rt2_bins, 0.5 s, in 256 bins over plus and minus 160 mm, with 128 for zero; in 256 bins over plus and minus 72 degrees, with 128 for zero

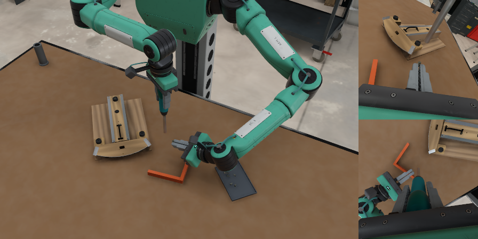R 568 218 299, -1 0 -100, -50 -87 1, 34. L 564 262 106, -16 -91 -39, -97 7 24, 2. Base. Camera 1225 630 1034, -60 -33 -73, -47 88 0

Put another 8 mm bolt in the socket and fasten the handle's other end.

0 128 128 128 128 128 128 252 127 107 134 111 108 122 247 128 128 128
